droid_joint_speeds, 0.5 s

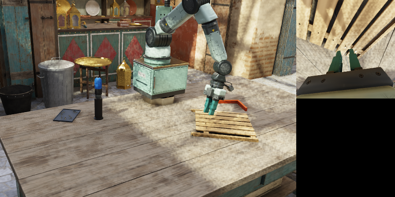R joints 6 50 19 114 -58 34 150, 428 -15 85, 0 -24 -97, 100 1 0, 24. Camera 1391 -1048 645, -77 54 -35, 56 83 4

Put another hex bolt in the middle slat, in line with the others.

[0.40, -0.23, 0.54, 0.05, 0.07, 0.41, -0.13, 0.59]
